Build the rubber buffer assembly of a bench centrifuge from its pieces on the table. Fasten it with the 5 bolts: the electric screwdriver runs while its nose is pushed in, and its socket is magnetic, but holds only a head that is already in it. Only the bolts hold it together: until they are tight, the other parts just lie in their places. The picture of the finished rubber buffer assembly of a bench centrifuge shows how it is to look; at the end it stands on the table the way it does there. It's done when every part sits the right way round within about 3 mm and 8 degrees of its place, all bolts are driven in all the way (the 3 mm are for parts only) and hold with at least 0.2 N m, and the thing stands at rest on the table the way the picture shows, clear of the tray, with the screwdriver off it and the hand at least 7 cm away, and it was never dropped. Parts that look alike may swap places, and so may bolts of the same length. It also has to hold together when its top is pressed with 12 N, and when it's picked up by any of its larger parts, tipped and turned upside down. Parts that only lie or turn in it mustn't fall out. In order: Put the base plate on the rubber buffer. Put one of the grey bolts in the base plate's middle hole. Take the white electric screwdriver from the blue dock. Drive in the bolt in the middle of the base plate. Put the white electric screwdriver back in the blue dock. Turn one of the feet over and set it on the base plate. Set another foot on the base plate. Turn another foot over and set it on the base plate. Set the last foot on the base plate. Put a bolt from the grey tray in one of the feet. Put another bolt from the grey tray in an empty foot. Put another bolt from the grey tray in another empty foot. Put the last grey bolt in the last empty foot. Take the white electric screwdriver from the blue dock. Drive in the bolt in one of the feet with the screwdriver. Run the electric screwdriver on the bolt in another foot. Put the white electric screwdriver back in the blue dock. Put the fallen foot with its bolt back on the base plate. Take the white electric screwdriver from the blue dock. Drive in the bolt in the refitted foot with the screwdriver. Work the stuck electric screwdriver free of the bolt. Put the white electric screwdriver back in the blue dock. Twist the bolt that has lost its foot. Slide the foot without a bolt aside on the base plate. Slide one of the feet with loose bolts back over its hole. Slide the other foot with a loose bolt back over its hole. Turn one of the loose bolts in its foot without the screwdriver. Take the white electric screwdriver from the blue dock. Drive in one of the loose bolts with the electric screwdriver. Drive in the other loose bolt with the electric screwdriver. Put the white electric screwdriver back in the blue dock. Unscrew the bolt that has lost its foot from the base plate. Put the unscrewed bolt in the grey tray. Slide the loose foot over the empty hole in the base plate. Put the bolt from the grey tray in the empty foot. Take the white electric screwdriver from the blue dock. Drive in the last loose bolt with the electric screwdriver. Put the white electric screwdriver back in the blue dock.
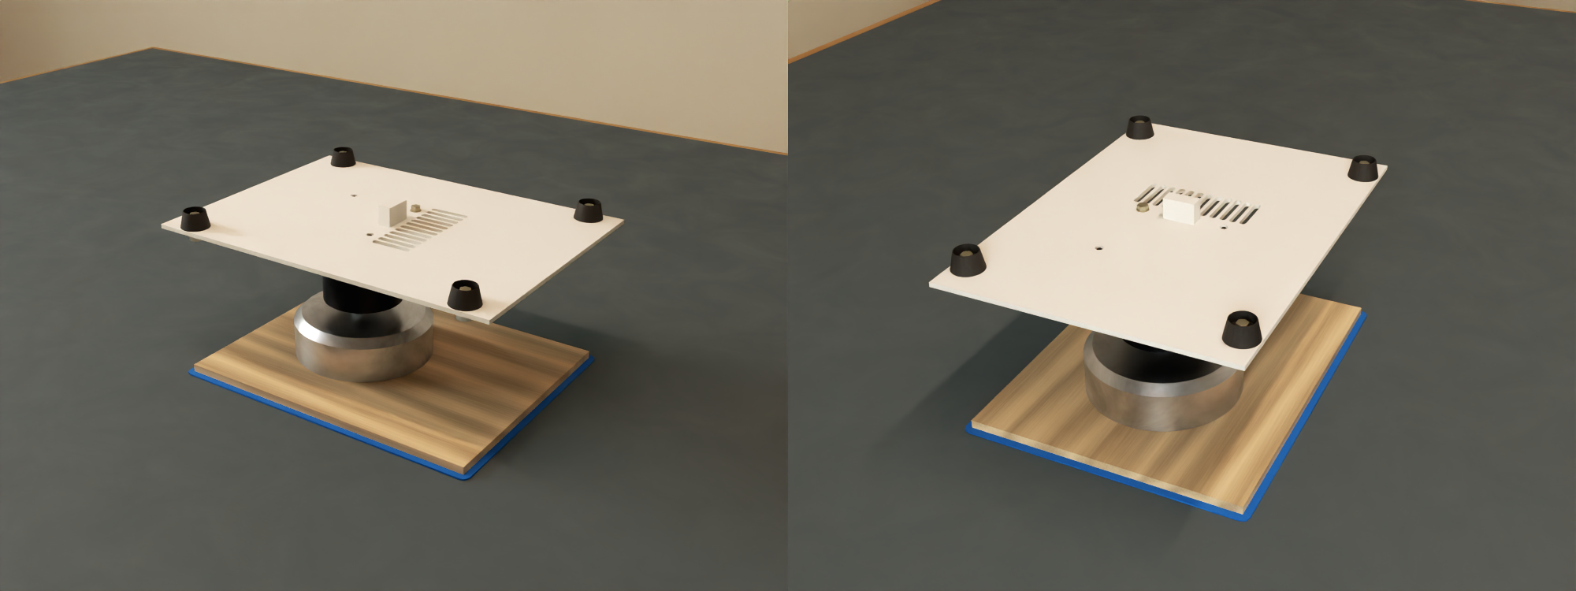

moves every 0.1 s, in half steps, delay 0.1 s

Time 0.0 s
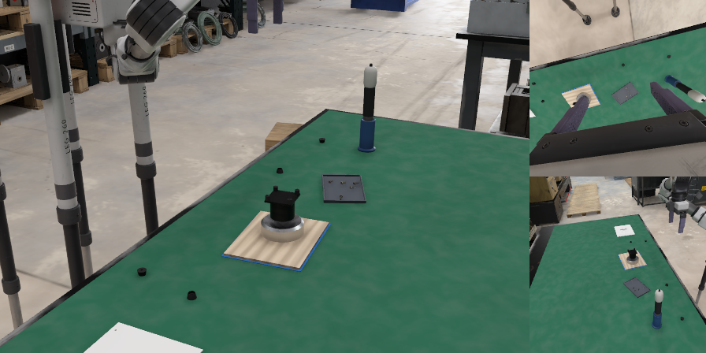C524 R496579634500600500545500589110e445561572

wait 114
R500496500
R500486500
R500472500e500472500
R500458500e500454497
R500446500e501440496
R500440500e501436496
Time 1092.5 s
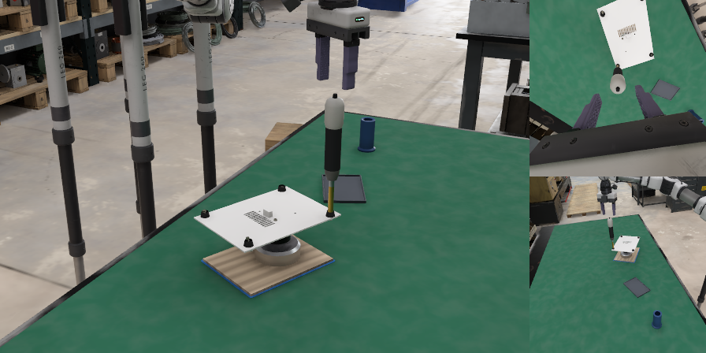C524 R527584530500600499445501584060e460545587

R502560501
R500562500501500498492
R500558500
R500550500
R500536500
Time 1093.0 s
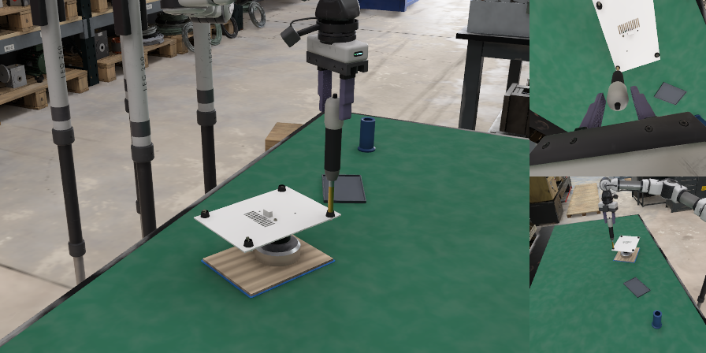C524 R527599530501600500445501584045e457552586

R498524499
hold
hold
hold
R499500502
hold
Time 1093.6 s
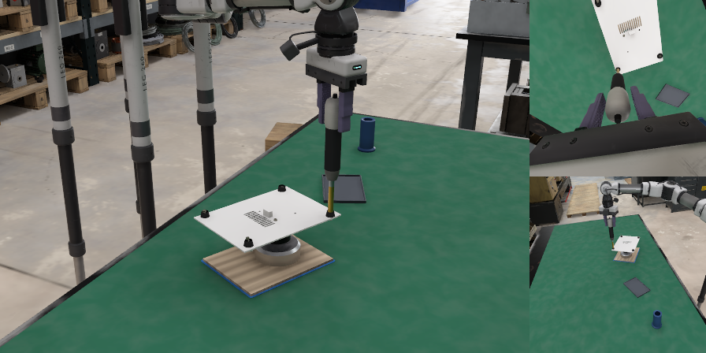C524 R527602530501600500445501584045e456554585

R500500500
hold
hold
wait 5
R501500498500500500460
R501500498500500500460
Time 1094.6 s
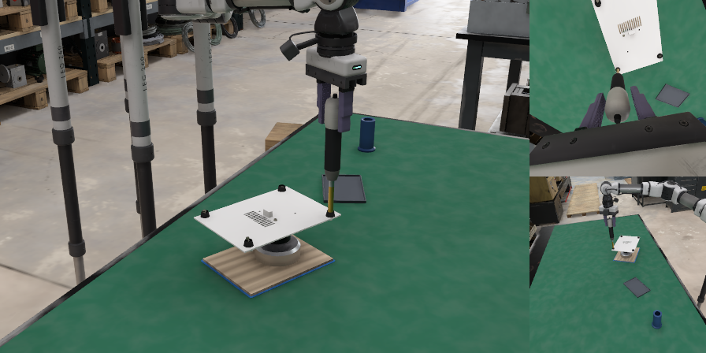C524 R527602530501600500445501584045e456554585

R500500500500500500460
R498500499500500500460
R498500499500500500490
R501500498500500500490
R500500500499500502490
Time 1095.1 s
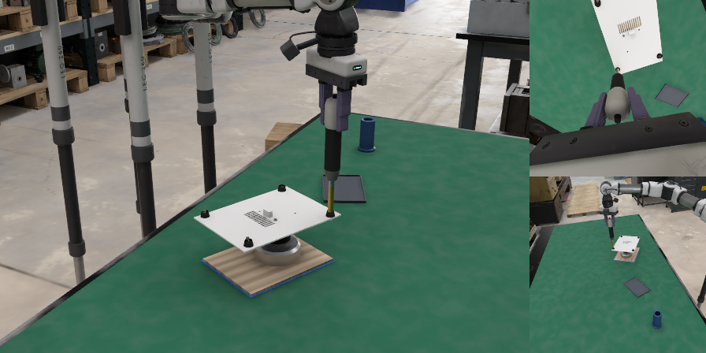C524 R527602530501600500445500584034e456554585

hold
hold
hold
hold
hold
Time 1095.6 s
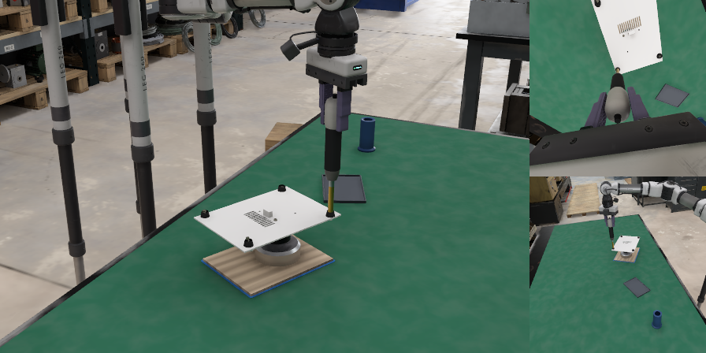C524 R527602530501600500445500584034e456554585

hold
hold
hold
hold
hold
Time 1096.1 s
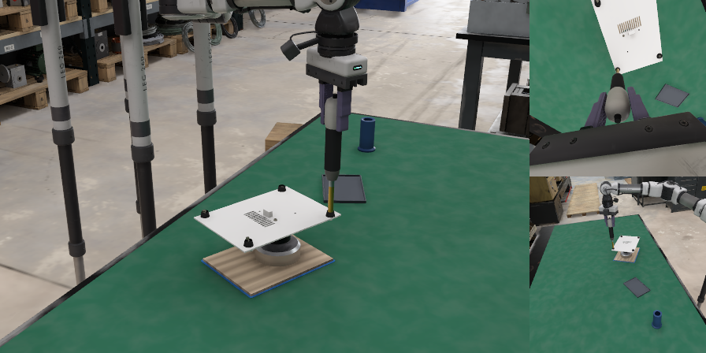C524 R527602530501600500445500584034e456554585

hold
hold
hold
hold
hold
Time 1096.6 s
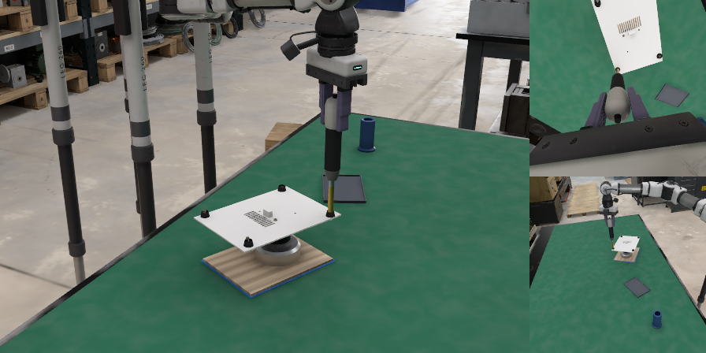C524 R527602530501600500445500584034e456554585

hold
hold
hold
hold
hold
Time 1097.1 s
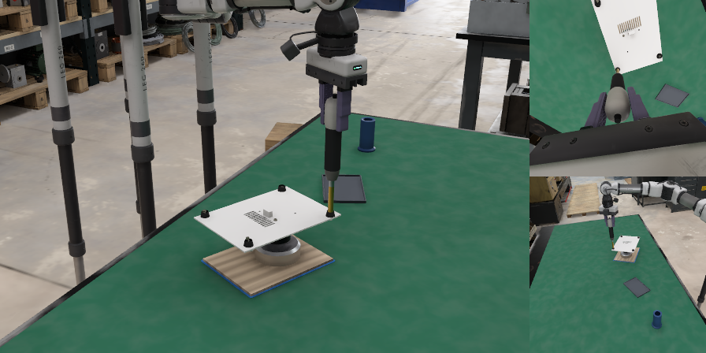C524 R527602530501600500445500584034e456554585

hold
hold
hold
hold
hold
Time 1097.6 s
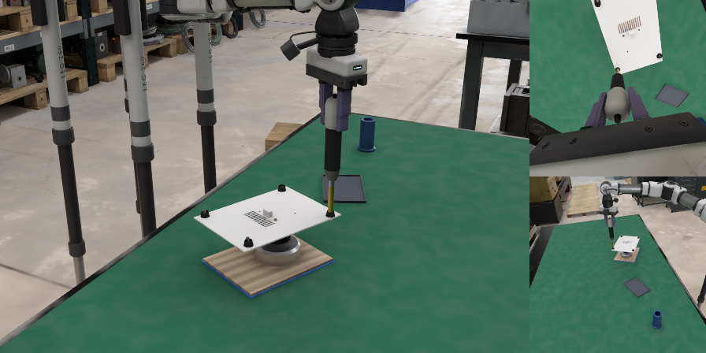C524 R527602530501600500445500584034e456554585

hold
hold
hold
hold
hold
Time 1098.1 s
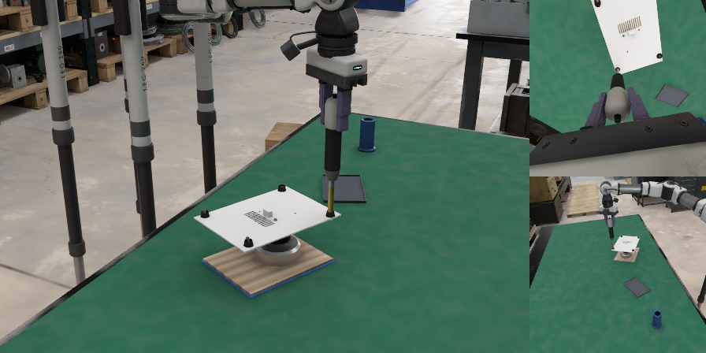C524 R527602530501600500445500584034e456554585

hold
hold
hold
hold
hold
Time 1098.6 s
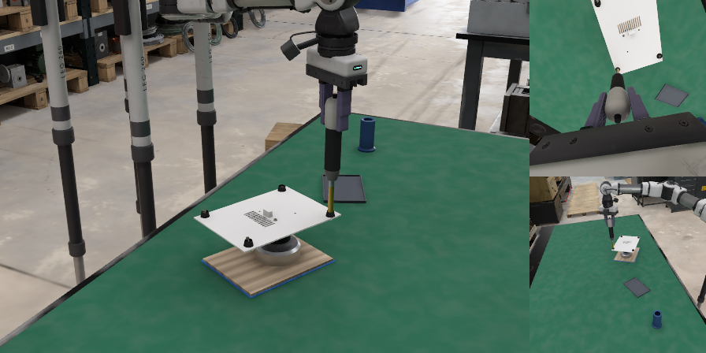C524 R527602530501600500445500584034e456554585

hold
hold
hold
hold
hold
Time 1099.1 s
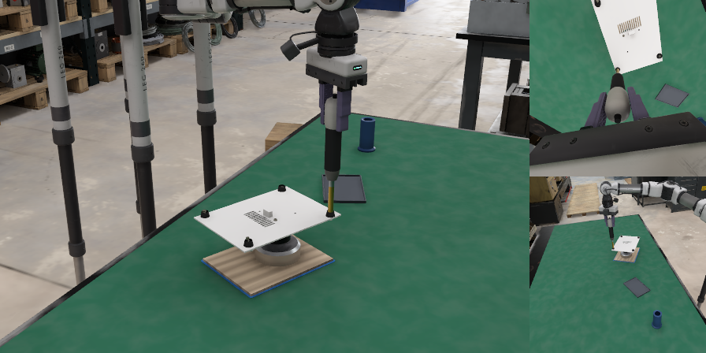C524 R527602530501600500445500584034e456554585

hold
hold
hold
hold
hold
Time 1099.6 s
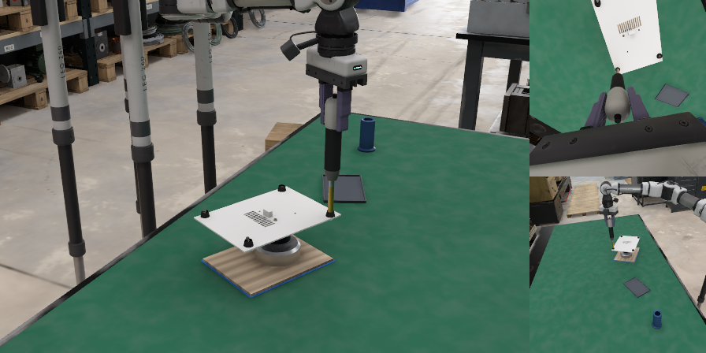C524 R527602530501600500445500584034e456554585

hold
hold
hold
hold
hold
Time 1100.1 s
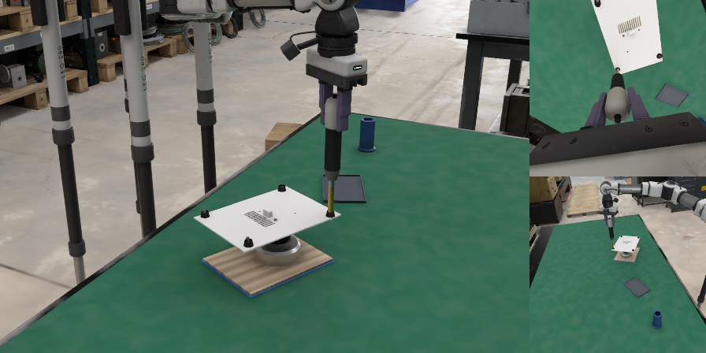C524 R527602530501600500445500584034e456554585

hold
hold
hold
hold
hold
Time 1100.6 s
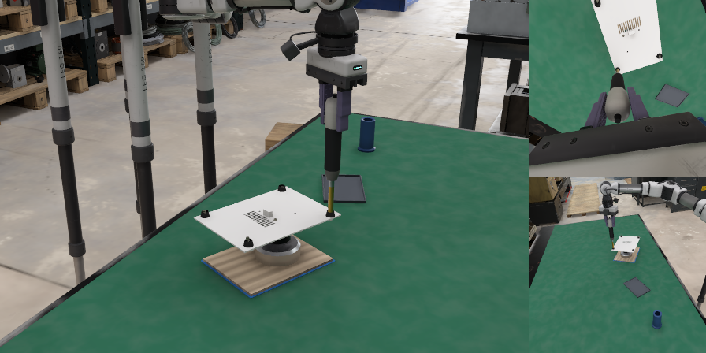C524 R527602530501600500445500584034e456554585

hold
hold
R498504499
R498508499
R498510499
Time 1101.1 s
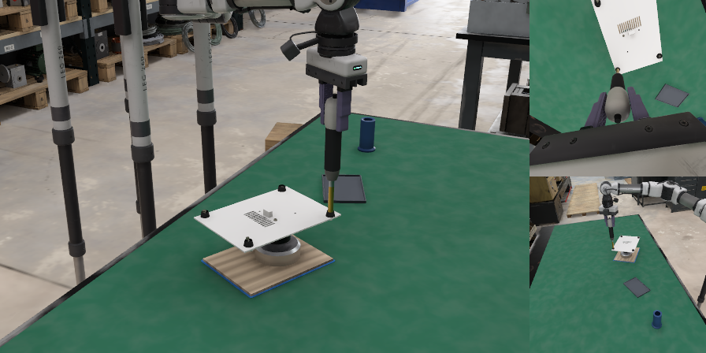C524 R527602530501600500445500584034e456554585

R498512499
R498512499
hold
hold
hold
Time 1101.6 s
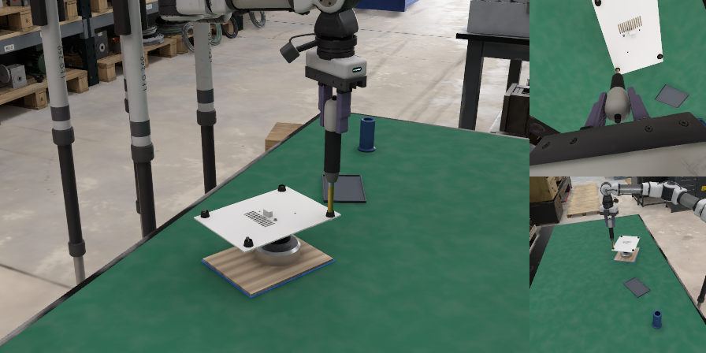C524 R527603530501600500445500583034e456554585

hold
hold
hold
hold
hold
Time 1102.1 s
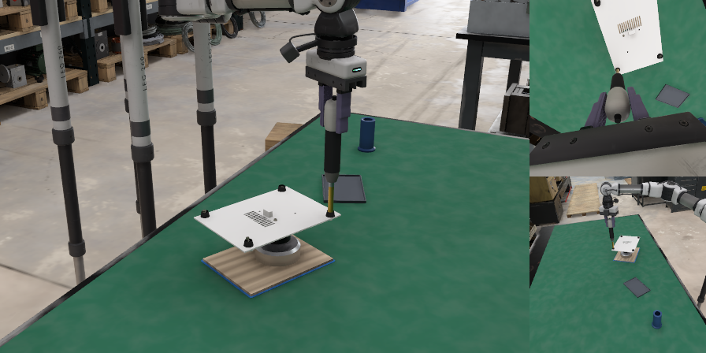C524 R527603530501600500445500584034e456554585

hold
hold
hold
hold
hold
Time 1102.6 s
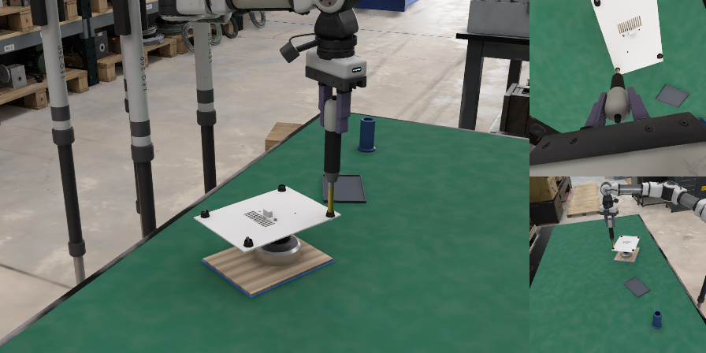C524 R527603530501600500445500584034e456554585

hold
hold
hold
hold
hold
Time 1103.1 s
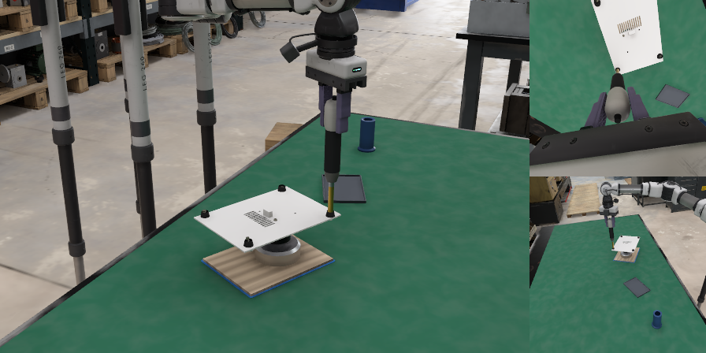C524 R527603530501600500445500584034e456554585

hold
hold
hold
hold
hold
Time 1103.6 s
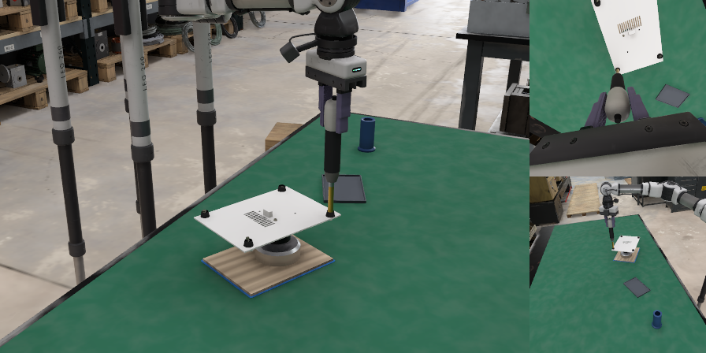C524 R527603530501600500445500584034e456554585

hold
hold
hold
hold
hold
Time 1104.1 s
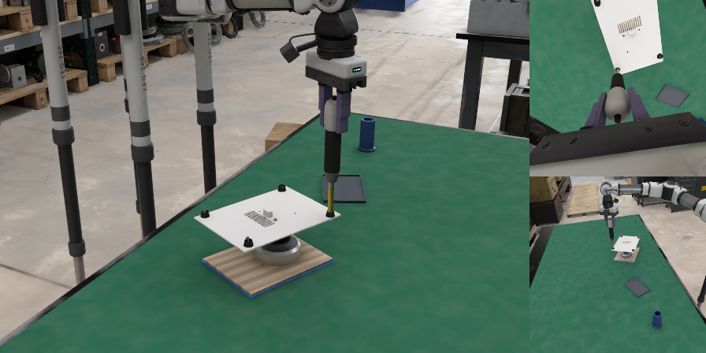C524 R527603530501600500445500584034e456554585

hold
hold
hold
hold
hold
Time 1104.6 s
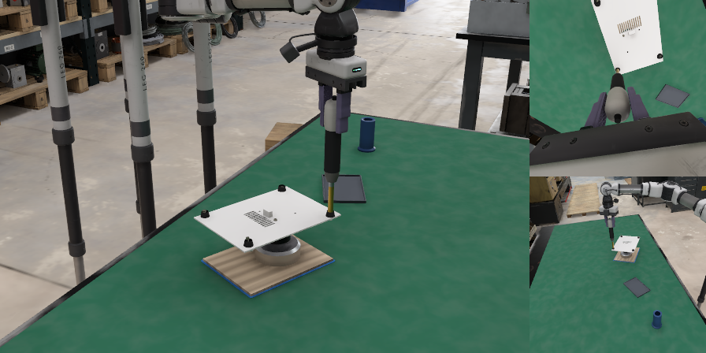C524 R527603530501600500445500584034e456554585

hold
hold
hold
hold
hold
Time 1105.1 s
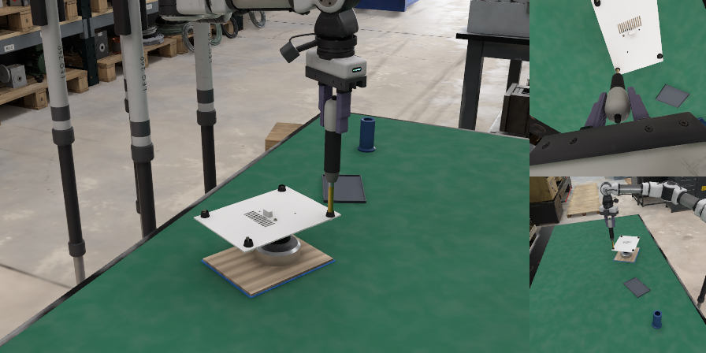C524 R527603530501600500445500584034e456554585

hold
hold
hold
hold
hold
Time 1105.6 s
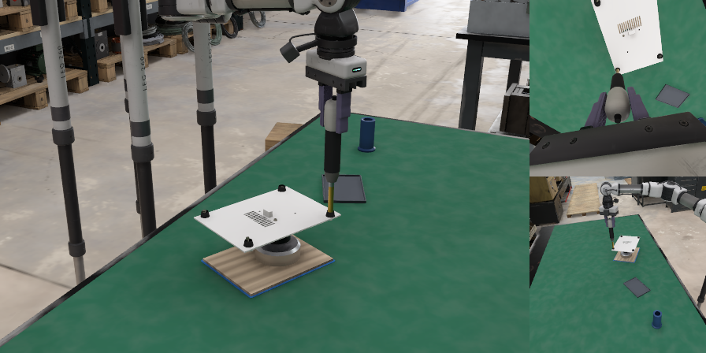C524 R527603530501600500445500584034e456554585

hold
hold
hold
hold
hold
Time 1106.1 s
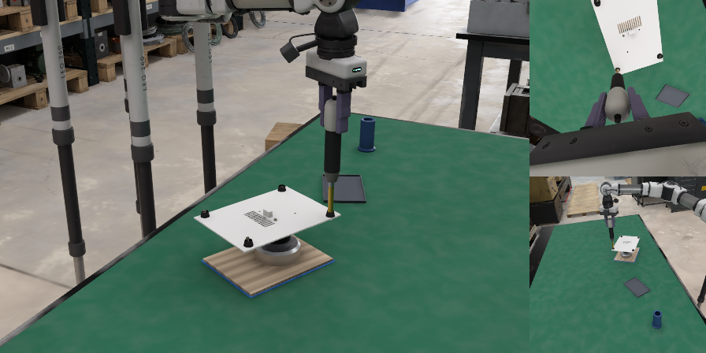C524 R527603530501600500445500584034e456554585

hold
hold
hold
hold
hold
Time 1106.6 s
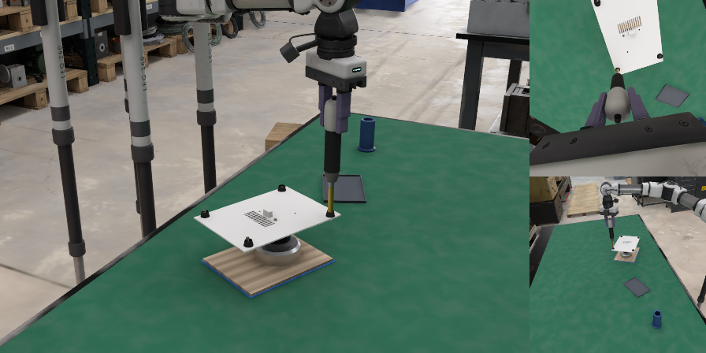C524 R527603530501600500445500584034e456554585

hold
hold
hold
hold
hold
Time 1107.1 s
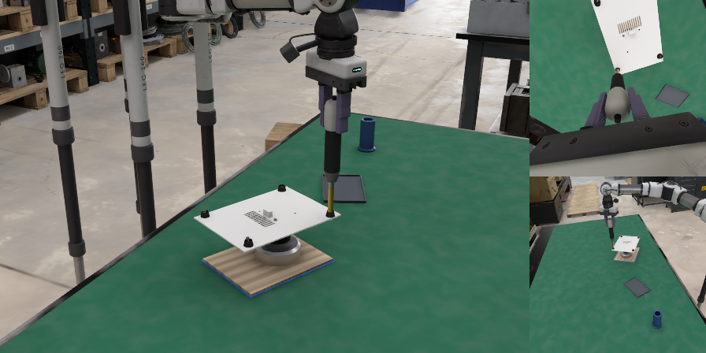C524 R527603530501600500445500584034e456554585

hold
hold
hold
hold
hold
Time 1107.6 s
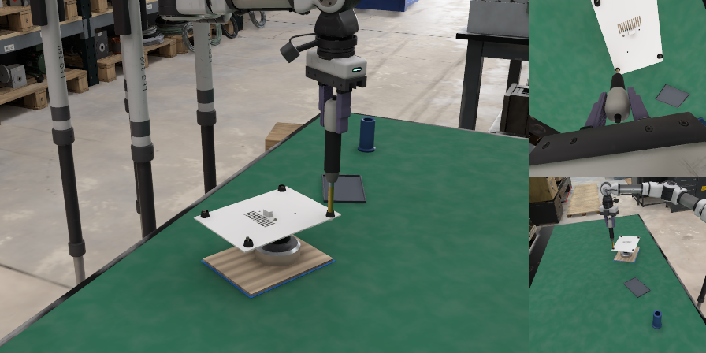C524 R527603530501600500445500584034e456554585

hold
hold
hold
hold
R498504499
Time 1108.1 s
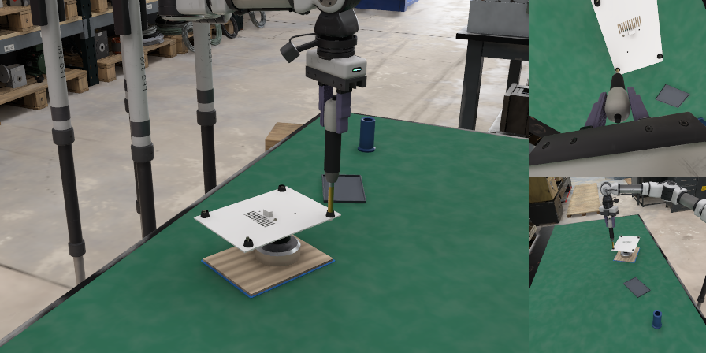C524 R527603530501600500445500584034e456554585

R497498498
R498498496
R500500493
R504500495
R506502499
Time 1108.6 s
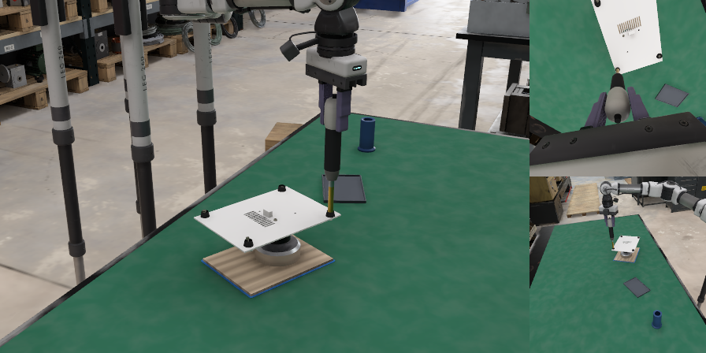C524 R527602530500600501445500584034e457554585

R505506504
R501512506
R496514505498500499500
R492512501
R492510497
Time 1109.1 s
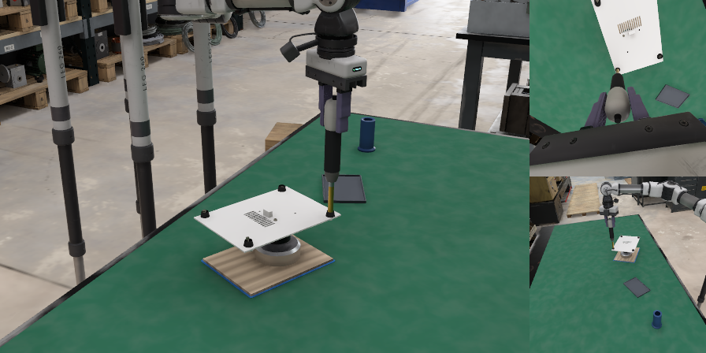C524 R526603530501600500445501583034e455554585

R495510494
R500504493
R505498494
R507496498
R509500502
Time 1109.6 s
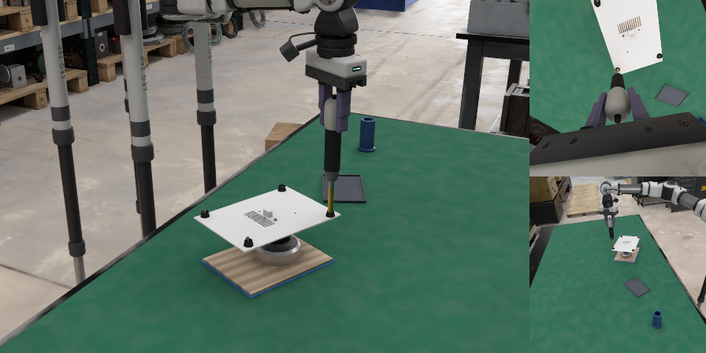C524 R527602530501600501445500584034e457554585

R506502505
R502504507
R498508506
R495514504
R494514498
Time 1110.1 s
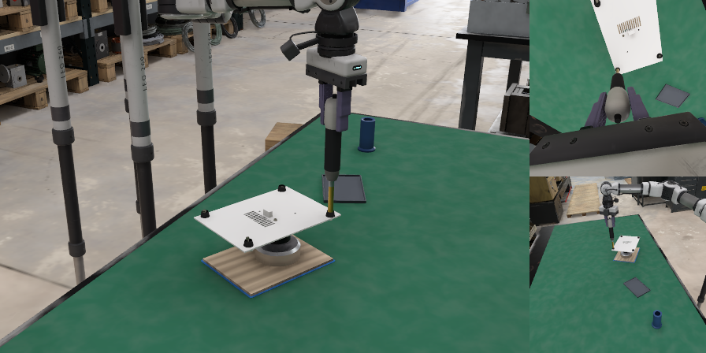C524 R527602530501600499446501584034e455554585

R496512495
R500510493
R505510494
R507504498
R507498500
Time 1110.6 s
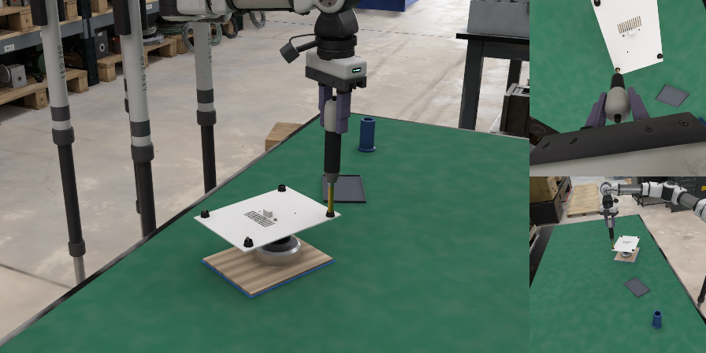C524 R527602530500600500446500584034e457554585

R505496504
R502498507
R498502506
R493502502
R494508498
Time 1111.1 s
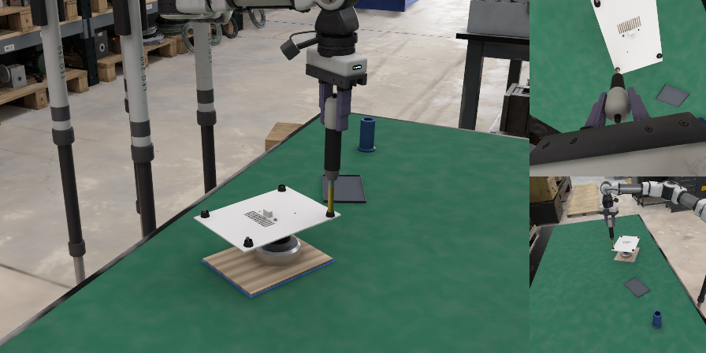C524 R527602530501600499446501584034e455553585

R496514495
R500516493
R503512492
R505510496
R506508499
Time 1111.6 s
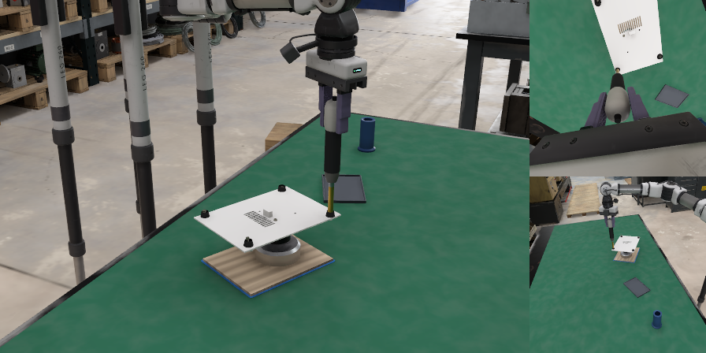C524 R527603530500600501445500584034e457554585

R505502504
R501498506
R496496505
R493498502
R494502498
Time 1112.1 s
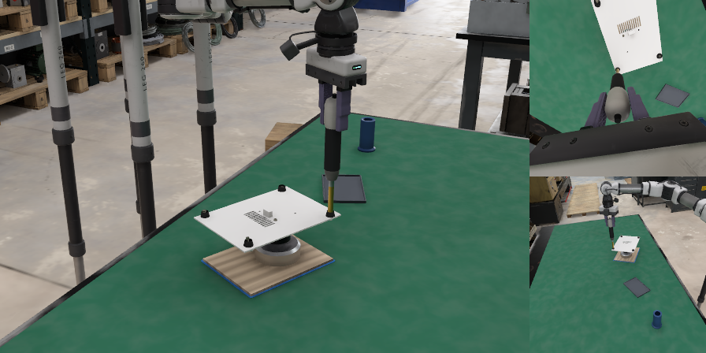C524 R527602530501600500446501584034e455553585

R496502495
R500508493
R505514494
R507516498
R507514500
